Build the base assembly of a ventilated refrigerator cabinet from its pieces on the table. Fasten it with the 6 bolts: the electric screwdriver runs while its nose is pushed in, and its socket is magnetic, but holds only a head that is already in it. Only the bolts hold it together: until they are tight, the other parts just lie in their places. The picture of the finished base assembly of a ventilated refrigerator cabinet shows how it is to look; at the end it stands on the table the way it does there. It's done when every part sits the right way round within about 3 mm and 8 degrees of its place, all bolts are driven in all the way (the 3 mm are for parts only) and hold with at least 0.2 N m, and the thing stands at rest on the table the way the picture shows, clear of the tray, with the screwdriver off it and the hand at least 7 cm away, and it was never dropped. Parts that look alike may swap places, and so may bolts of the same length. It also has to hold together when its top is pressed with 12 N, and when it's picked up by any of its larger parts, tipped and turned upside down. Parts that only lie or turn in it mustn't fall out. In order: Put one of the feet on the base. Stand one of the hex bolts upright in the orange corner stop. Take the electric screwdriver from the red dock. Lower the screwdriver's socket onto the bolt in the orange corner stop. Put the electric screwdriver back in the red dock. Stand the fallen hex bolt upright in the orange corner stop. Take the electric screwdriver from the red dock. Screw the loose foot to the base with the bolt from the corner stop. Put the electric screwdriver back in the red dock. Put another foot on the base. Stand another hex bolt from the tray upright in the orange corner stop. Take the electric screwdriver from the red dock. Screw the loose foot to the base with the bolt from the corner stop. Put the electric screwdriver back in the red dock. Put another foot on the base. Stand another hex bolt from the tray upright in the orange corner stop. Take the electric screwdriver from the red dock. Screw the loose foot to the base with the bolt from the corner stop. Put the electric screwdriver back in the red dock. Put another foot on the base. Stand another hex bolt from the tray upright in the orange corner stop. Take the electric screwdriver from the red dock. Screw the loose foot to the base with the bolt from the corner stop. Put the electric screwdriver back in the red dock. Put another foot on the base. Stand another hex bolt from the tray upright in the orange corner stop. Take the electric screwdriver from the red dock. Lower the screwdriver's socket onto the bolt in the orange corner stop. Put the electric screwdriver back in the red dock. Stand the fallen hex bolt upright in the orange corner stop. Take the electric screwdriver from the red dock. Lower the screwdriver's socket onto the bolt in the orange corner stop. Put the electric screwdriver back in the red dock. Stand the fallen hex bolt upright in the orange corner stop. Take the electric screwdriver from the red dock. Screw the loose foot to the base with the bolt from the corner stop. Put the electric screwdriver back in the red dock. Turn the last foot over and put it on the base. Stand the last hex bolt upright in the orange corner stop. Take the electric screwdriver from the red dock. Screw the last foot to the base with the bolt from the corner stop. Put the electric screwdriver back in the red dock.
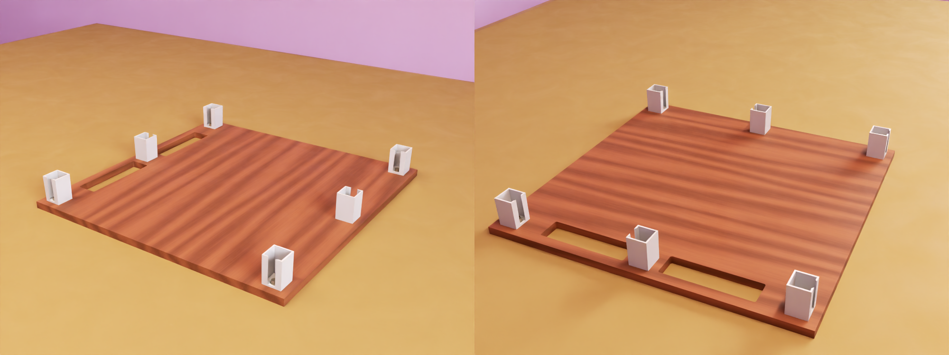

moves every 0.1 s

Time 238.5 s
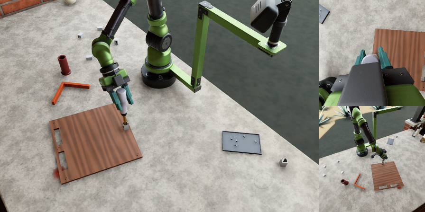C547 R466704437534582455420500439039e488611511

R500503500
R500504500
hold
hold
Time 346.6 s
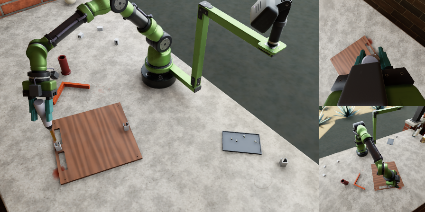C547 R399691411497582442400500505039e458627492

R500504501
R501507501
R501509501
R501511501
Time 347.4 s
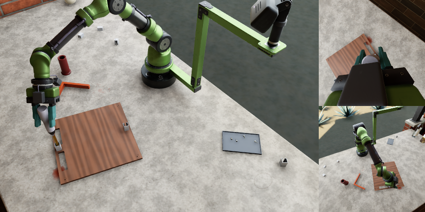C547 R399700411497582442400500505039e457628492

R500506501
R500505501
R500503500
R500503500
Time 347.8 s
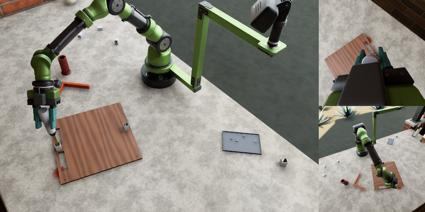C547 R399702411497582442400500505039e456628492

R500502500
R500501500
R500500500
hold
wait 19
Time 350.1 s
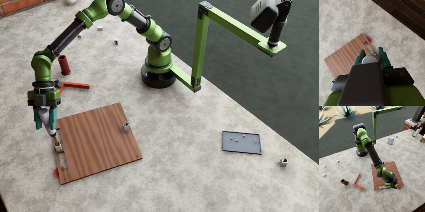C547 R399702411497582442400500505039e456629492

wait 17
R500501500
R500502500
R500503500
R500504500
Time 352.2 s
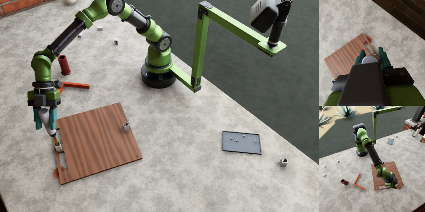C547 R399703411497582442400500505039e456629492

R500505500
R500505500
hold
hold
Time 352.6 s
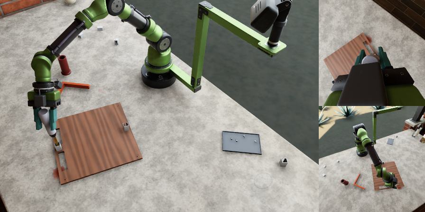C547 R399703411497582443400500505039e456629492

R500505500
hold
hold
hold
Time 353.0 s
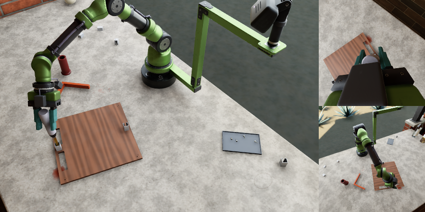C547 R399703411497582443400500505039e456629492

hold
R500505500
hold
hold
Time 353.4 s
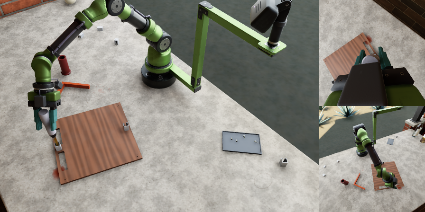C547 R399703411497582443400500505039e455629492

hold
hold
R500505500
hold
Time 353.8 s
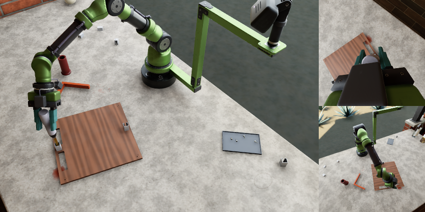C547 R399704411497582443400500505039e455629491

hold
hold
hold
R500505500
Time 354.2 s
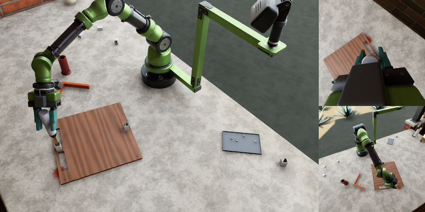C547 R399704411497582443400500505039e455629492

hold
hold
hold
hold
